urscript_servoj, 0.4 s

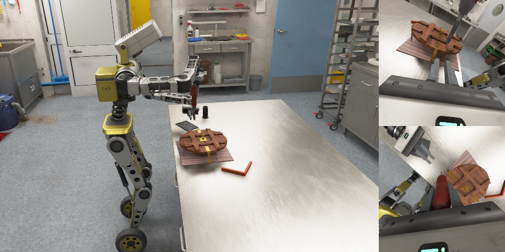R joints 90 9 -78 85 89 -101 16, 436 22 303, 0 0 -100, 87 -50 0, 31. L joints 20 31 -29 77 -66 71 -82, 434 96 109, 2 -97 -24, -98 -7 17, 14. Torso joints 456. Base. Camera 214 -1779 926, 10 90 -42, 99 -11 -1
servoj([1.5708, 0.1537, -1.3685, 1.4784, 1.5494, -1.7697, 0.2720]) # right
rq_move(183) # right
servoj([0.3427, 0.5431, -0.5036, 1.3457, -1.1516, 1.2367, -1.4385]) # left
rq_move(222) # left
set_torso([0.456])
set_base([0.000, 0.000, 0.0000])

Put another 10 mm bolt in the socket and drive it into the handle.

servoj([1.5150, 0.4240, -1.3312, 1.6644, 1.5381, -1.7866, 0.1811]) # right
rq_move(255) # right
servoj([0.4195, 0.7247, -0.6947, 1.5034, -1.4145, 1.1173, -0.7011]) # left
set_torso([0.470])
set_base([0.000, 0.000, -0.0001])
